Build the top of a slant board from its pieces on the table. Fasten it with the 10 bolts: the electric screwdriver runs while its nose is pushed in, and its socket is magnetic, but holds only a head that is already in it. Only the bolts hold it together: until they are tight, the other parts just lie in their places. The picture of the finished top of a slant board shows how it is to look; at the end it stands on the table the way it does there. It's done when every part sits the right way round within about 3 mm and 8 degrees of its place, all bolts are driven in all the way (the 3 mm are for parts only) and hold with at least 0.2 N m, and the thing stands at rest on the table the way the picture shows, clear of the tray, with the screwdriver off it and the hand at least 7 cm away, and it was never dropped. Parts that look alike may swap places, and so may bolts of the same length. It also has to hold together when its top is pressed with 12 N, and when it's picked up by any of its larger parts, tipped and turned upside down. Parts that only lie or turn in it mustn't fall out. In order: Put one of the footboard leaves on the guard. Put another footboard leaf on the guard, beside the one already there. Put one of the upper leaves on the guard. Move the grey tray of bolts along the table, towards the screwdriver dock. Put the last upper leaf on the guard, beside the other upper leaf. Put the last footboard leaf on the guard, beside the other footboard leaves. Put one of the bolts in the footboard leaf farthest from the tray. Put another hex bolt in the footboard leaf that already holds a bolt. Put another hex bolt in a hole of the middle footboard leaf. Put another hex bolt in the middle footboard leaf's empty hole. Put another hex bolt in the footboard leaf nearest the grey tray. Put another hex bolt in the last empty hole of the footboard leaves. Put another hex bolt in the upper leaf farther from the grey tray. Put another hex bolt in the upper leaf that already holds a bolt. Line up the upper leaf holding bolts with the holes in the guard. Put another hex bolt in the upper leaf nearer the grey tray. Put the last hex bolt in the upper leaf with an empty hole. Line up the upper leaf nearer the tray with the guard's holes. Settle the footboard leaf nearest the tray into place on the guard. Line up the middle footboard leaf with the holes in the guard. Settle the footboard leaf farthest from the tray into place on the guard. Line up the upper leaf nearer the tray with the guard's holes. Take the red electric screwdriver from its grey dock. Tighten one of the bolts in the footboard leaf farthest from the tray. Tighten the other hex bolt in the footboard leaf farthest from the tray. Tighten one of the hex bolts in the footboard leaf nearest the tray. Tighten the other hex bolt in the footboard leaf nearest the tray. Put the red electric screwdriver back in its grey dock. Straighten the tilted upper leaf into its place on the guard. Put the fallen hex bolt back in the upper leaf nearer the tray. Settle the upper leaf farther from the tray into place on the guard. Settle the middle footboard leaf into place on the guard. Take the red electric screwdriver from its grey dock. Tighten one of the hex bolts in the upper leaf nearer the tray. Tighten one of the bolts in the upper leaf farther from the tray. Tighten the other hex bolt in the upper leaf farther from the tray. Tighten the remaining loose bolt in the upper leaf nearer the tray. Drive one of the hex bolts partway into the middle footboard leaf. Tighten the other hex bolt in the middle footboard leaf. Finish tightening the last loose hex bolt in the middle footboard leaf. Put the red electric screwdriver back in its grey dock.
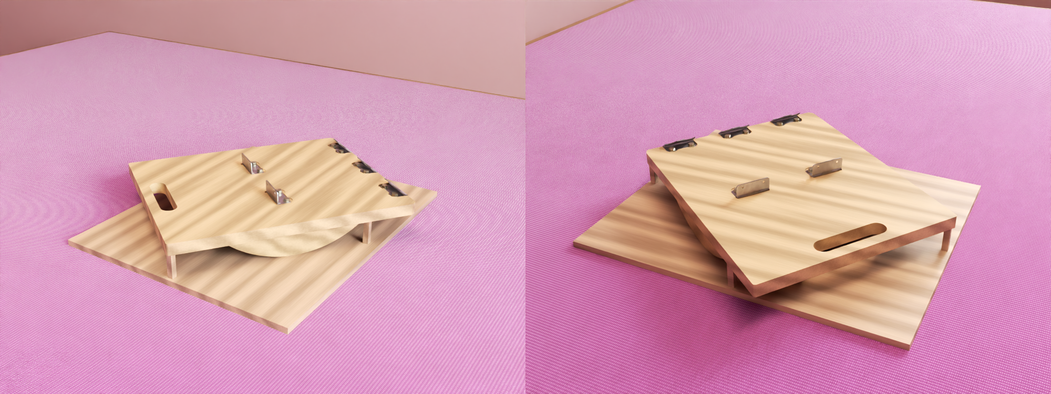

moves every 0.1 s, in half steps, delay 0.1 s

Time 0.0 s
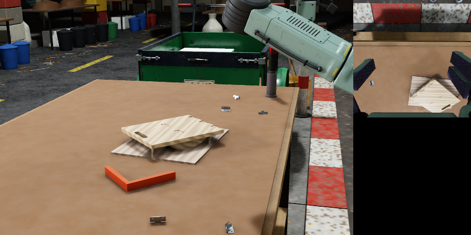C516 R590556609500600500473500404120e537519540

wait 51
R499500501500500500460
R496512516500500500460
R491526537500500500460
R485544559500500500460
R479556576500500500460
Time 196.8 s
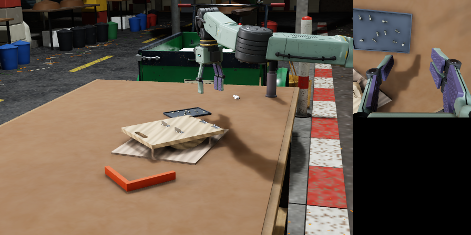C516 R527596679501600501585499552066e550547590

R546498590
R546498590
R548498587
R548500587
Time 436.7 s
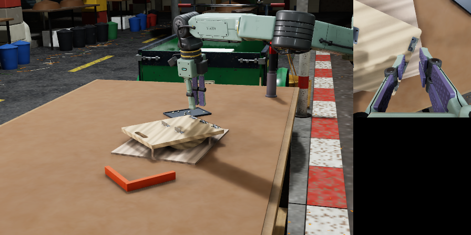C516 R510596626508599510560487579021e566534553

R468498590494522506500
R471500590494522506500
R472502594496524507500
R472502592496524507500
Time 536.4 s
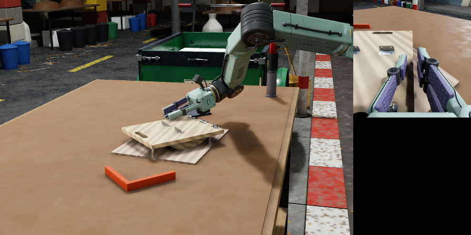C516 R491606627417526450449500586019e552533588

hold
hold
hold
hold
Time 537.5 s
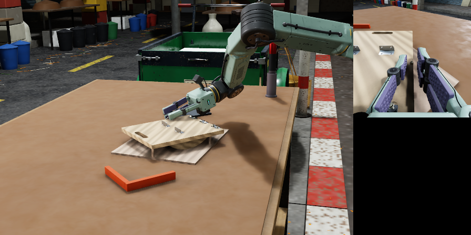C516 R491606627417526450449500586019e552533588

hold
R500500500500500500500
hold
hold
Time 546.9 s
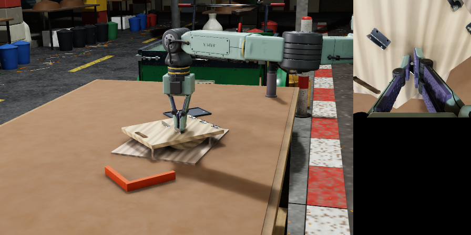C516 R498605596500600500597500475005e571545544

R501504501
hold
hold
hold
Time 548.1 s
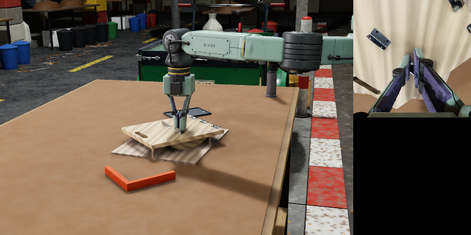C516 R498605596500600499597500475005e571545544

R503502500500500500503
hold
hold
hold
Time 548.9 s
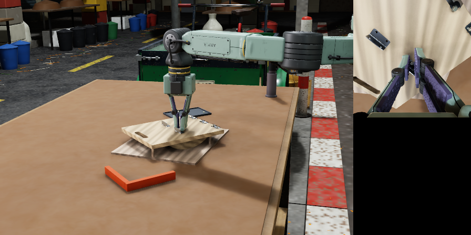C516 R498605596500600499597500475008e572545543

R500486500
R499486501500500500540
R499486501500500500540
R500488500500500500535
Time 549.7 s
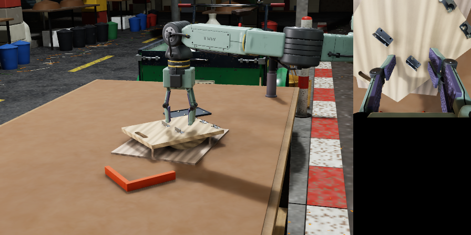C516 R498600596500600499597500475058e572542544

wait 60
R503500500500500500464
R501492507500506500500
R500480517500514500500
R499480540500528500500
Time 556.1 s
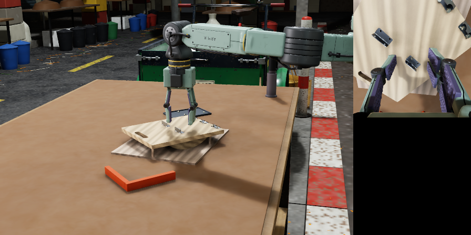C516 R498600596500600499596500473052e572542544

R501490564500544500500
R503498583500556500500
R503500586500560500500
R503498586500560500500
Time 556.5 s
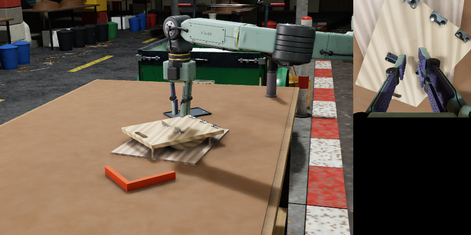C516 R498597608500600499585500447022e567541550

R502498588501560499500
R502498585501558499500
R503500583500558500500
R505500585501558501500
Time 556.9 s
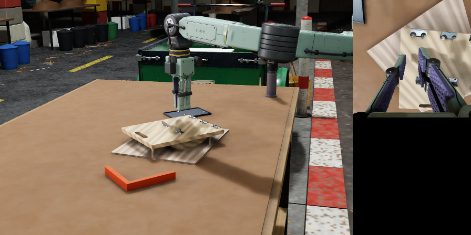C516 R499597626500600500554500416022e560541561

R506502586501558501500
R505500588500558500500
R505500588500558500500
R506498586500560500500
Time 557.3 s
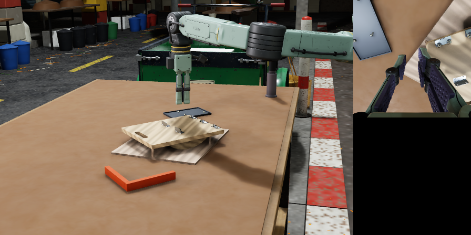C516 R500597645500600500514500401022e554542573

R505500582501560501500
R505508576501554501500
R506520569501550501500
R505540554500538500500
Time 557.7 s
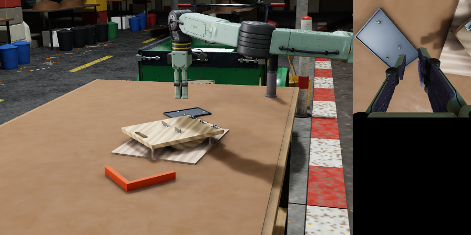C516 R501597662500600500473500404022e551543587

R501558533500522500500
R500560514
R500550503
R501532499501500501500
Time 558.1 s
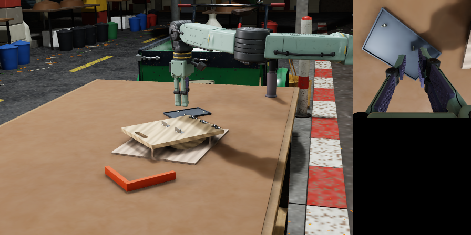C516 R501607670500600499455500411022e549548594

hold
R500502500
hold
hold
hold
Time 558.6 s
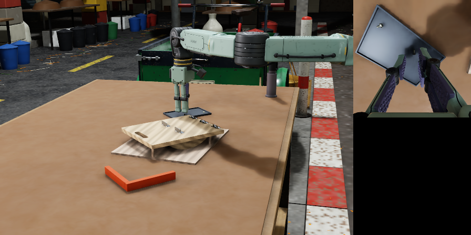C516 R502611670500600500455500411022e549550593

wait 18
R500500500500500500490
R500502497500494500500
R499504496500488500500
R499506496500484500500
R497508497500484500500
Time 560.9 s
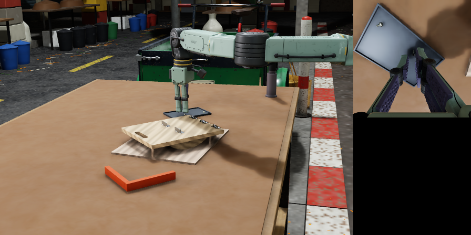C516 R501612669500600500460500408012e549550593

R497512497500488500500
R497514497
R499514499
R500510500
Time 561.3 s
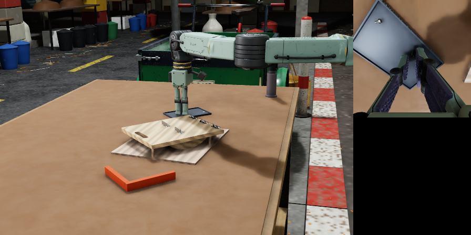C516 R501615669500600500466500406012e549551592

R500506500
hold
R500502500500500500494
hold
hold
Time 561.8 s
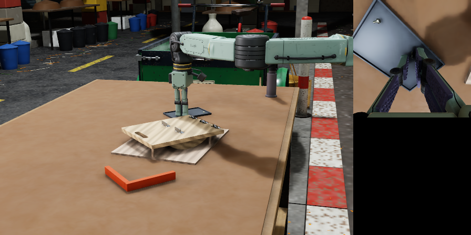C516 R501615669500600500466500406012e549552592

hold
hold
R500502500500500500497
hold
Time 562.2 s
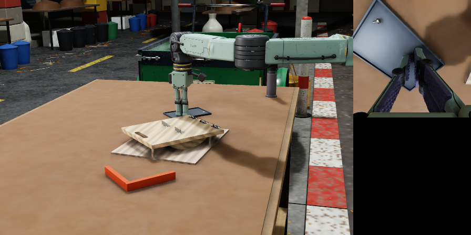C516 R501615669500600500466500406007e549552592

hold
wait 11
R500492500
R500472497
R497448491500496500500
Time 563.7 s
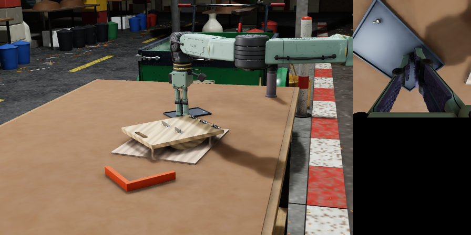C516 R501615669500600500466500406006e549552592

R495428483500486500500
R493428476500470500500
R492452472500446500500
R492480469499428499500
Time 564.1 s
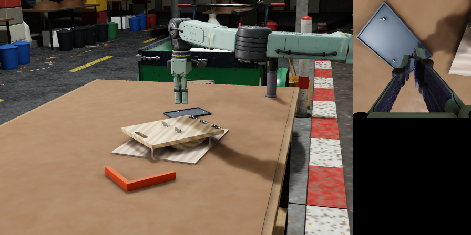C516 R500602665499600500477500403006e550545590

R489496466499420499500
R489500466500418500500
R493500465500418500500
R493500465500418500500
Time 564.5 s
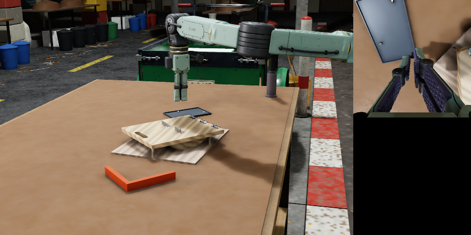C516 R498599659500600500531500405006e551543586

R493500467500416500500e506502475
R495500469500418500500
R495502469500418500500
R493500467500418500500
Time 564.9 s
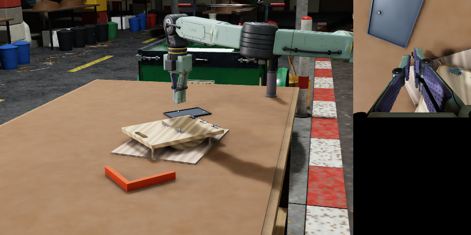C516 R497599652500600500580500440006e552542580

R495500469500416500500
R496500470500418500500
R495500472500418500500
R493500470500418500500
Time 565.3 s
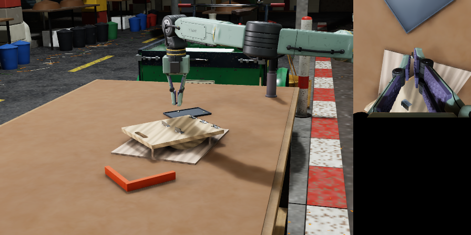C516 R496599645500600500600500495006e554541576

R495500472500418500500
R496498473500416500500
R493496473500416500500
R492496474500418500500
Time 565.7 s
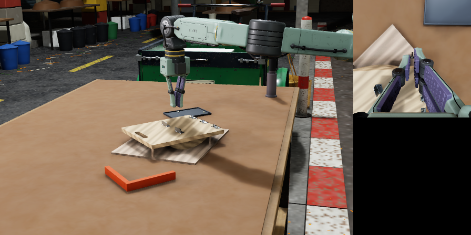C516 R495599639500600500585500553006e555540572

R493498476500420500500
R493500476500420500500
R492500474500416500500
R492500477500418500500
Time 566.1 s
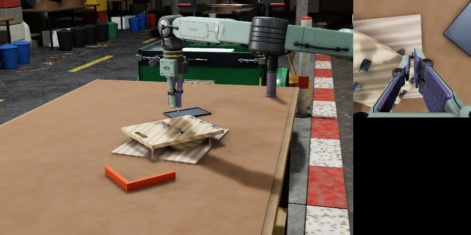C516 R493599634500600500540500592006e556538569

R490500476500418500500
R489502474500418500500
R489504474500420500500
R492510480500432500500
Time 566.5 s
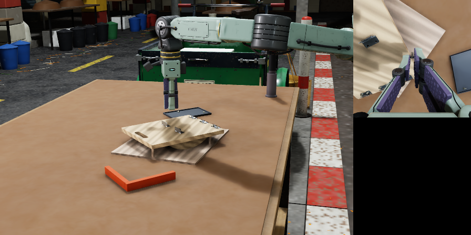C516 R491599629500600500481500598006e558536567

R495518486500456500500
R497520494500480500500
R500514497500492500500
hold
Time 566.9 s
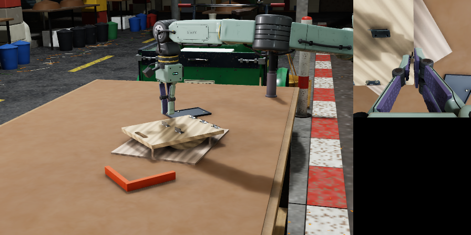C516 R490602625500600500449500586006e558537566

R500500500
hold
hold
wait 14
R500504500500496500500
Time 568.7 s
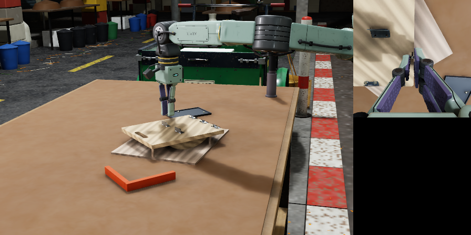C516 R490603625500600500448500586006e558537566

R500510500500488500500
R500514500500486500500
R499514501500490500500
R499510501
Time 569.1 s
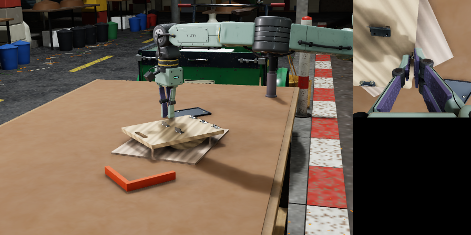C516 R490605625500600500442500582006e558538566

R500504500500498500500
R500500500500500500513
R500498500500500500500
hold
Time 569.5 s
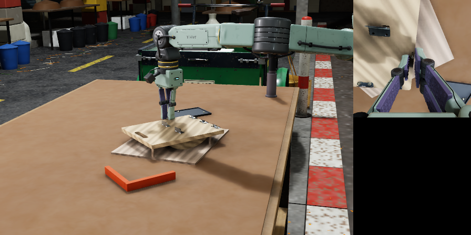C516 R490606625500600500441500581013e558538566

hold
R499500499497502503500
R494498497493506510500
R490496496490508515500
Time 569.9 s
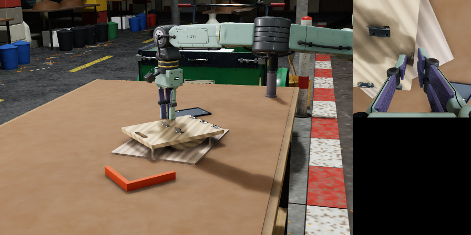C516 R489605625498600498442500581019e558538566

R490494493488510517500
R493494496488510520500
R497494500486506525500
R503498500477502536500
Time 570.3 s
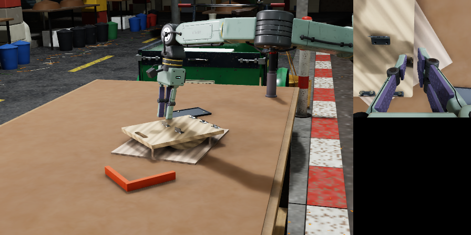C516 R487604624484598491448500585019e559534565

R508502503467500552500e508458509
R511504503460500565500
R511506506457502570500e485496539
R508506506457500570500e472524552
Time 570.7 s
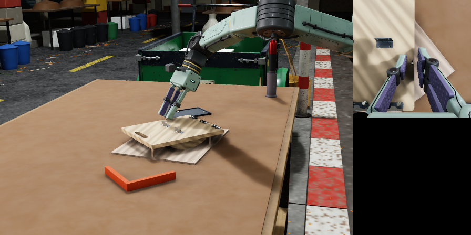C516 R489605625448579468448500585019e560526568

R508508506458500569500
R508506506462500562500e468524584
R507506504471500548500e475520577
R501504501481498529500
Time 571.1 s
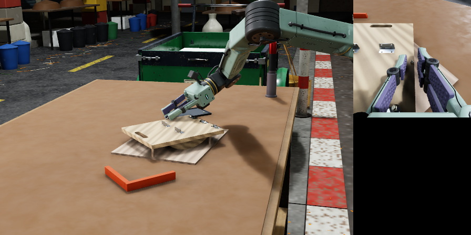C516 R491606626420536452449500586019e554531581

hold
hold
R500500500500500500500
hold
hold
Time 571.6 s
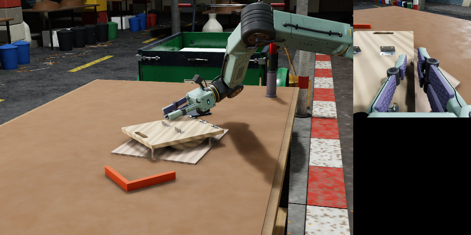C516 R491606626417526450448500585019e552533587

hold
hold
hold
hold
hold
hold
hold
hold
hold
hold
hold
hold
hold
hold
hold
hold
hold
R499500499
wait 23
R500502503
hold
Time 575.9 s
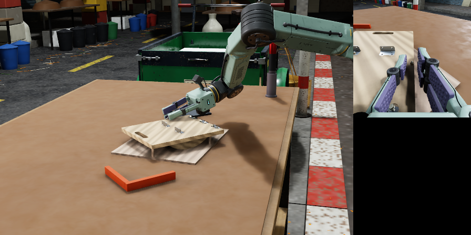C516 R491606626417526450448500585019e552533587

hold
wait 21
R500500500500500500481
hold
hold
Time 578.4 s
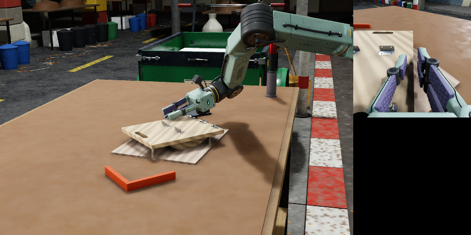C516 R491607626417526450448500585019e552534588

hold
hold
hold
hold
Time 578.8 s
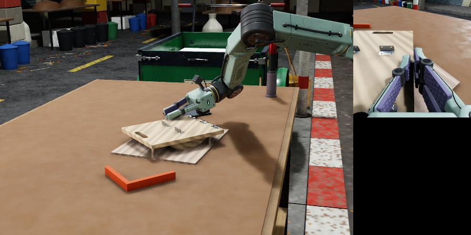C516 R491607626417526450448500585006e552534588

hold
hold
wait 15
R500494500501500499500
R501482499504500493500
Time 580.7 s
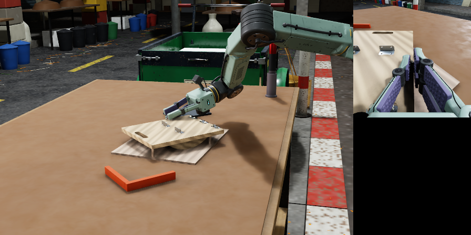C516 R491607626418526450448500585006e552534588

R500468497512500480500
R496458496523500461500e529454432
R493458493533504442500e539470400
R493466487538516433500e547502373
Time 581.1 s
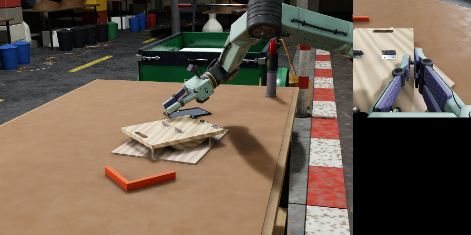C516 R490600626425548454448501585006e555527580

R492478480536530431500e548526380
R490486476531542431500
R492492477523548432500
R492496477519554434500
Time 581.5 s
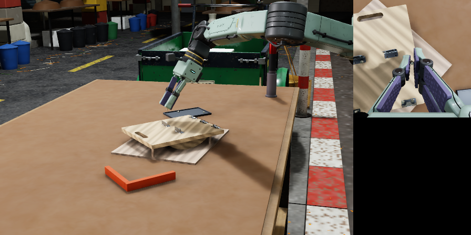C516 R489595622453587483470502595006e565529558

R495500477512558441500
R502502473503568452500
R509502472496576467500
R512502469496580484500
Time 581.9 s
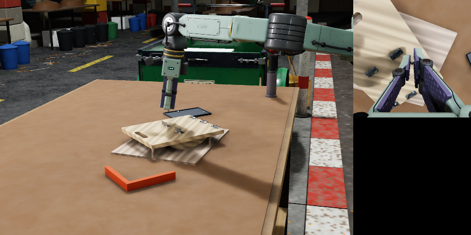C516 R489595616488599502515500599006e564535556

R513502468497580494500
R516502465497582497500
R517502466497584497500
R516502465497584497500
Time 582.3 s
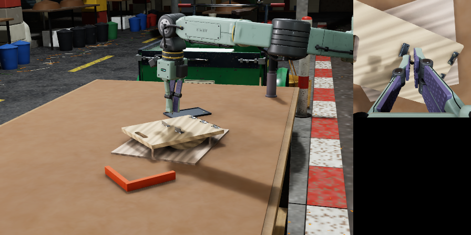C516 R492596609495600504567500574006e566538552

R515502466497582497500
R515502466496580499500
R516502465496582499500
R517502463497582500500
